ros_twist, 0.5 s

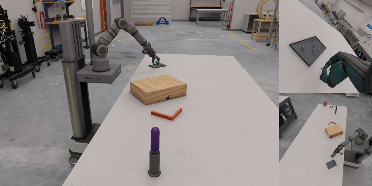R 455 358 37, -1 2 -100, 75 66 0, 0, tips 15 34 90, 16 45 92, 6 37 56. Base. Camera 664 -1588 607, -17 90 -40, 98 18 -1

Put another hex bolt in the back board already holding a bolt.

twist: {linear: {x: 0.052, y: -0.212, z: 0.040}, angular: {x: -0.15, y: -0.13, z: -0.02}}
gripper: {position: 0.000}
thumb: {thumb_x: 0.000, thumb_y: 0.000, thumb_z: 0.000}
index: {index_x: 0.000, index_y: 0.002, index_z: 0.000}
middle: {middle_x: 0.000, middle_y: 0.000, middle_z: 0.000}
cmd_vel: {linear: {x: 0.000, y: 0.000}, angular: {z: 0.000}}
